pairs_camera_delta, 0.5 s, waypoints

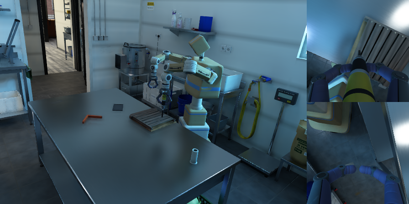R -10 -149 2465, -8 93 37, -97 2 -24, 6, tips 0 -12 130, 0 11 130. L 85 23 1864, -7 94 33, -92 -19 35, 23, tips 0 22 130, 0 -18 130. Base. Camera 894, 7 -93 -37

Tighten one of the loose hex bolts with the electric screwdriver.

R: position x=+0 y=-1 z=+0 rotation rx=-0.1 ry=+0.0 rz=+0.1 grip=+1 thumb thumb_x=+0 thumb_y=+0 thumb_z=+0 index index_x=+0 index_y=+0 index_z=+0 | L: position x=+85 y=-23 z=+71 rotation rx=-0.4 ry=+10.0 rz=+3.1 grip=-15 thumb thumb_x=+0 thumb_y=-19 thumb_z=-11 index index_x=+0 index_y=+29 index_z=-22 | base forward=+0 left=+0 turn_left=+0.0
